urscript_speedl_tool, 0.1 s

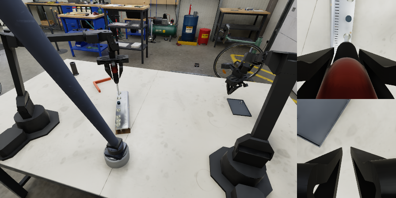R 460 480 700, -12 99 9, -86 -6 -50, 11. L -168 383 699, 2 100 -1, -99 2 -15, 35. Camera 571, 0 60 80, 100 -1 0

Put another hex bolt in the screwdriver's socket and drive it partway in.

speedl(in_tool([0.101, -0.169, 0.056, 0.07, 0.22, -0.61]), a=5) # right
rq_move(212) # right
speedl(in_tool([0.000, -0.001, -0.003, 0.00, 0.00, 0.00]), a=5) # left
rq_move(164) # left
